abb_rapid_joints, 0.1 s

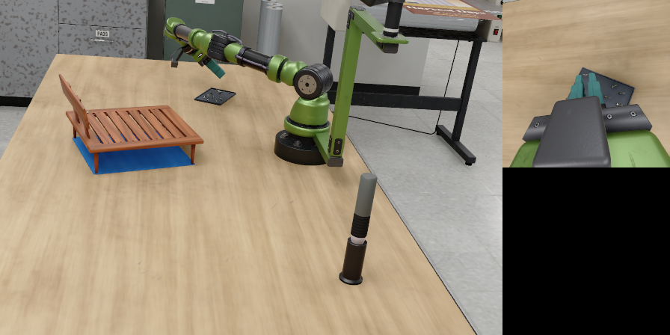R joints 35 84 -74 37 -14 121 61, 211 -495 81, -74 -8 -67, -11 99 0, 12. Camera 432 1802 748, -14 -90 -40, -99 11 10
MoveAbsJ [34.5,83.8,-74.3,36.5,-14.2,120.8,61.5], vmax, fine, tool0;
g_MoveTo 12.1;

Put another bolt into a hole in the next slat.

MoveAbsJ [34.9,84.9,-73.9,35.8,-13.5,120.3,62.7], vmax, fine, tool0;
g_MoveTo 15.1;
